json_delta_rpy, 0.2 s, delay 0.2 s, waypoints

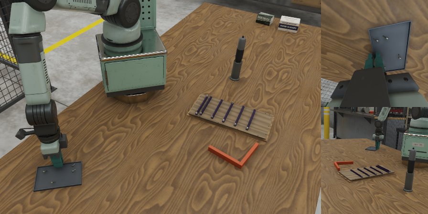R 360 -319 18, 0 0 -100, 100 -6 0, 9. Camera 1068 -148 809, -74 19 -65, 24 97 1

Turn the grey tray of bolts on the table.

{"arm": {"position": {"x": 0.0, "y": 0.0, "z": -2.0}}}
